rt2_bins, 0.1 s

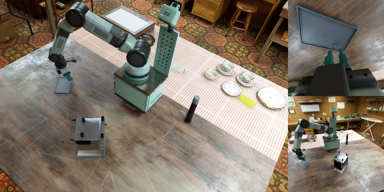R 175 -452 42, -23 9 -97, -37 -93 0, 22. Camera 862 542 1198, -58 -33 -75, -59 80 10

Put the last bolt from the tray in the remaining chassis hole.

0 128 128 125 128 128 128 226
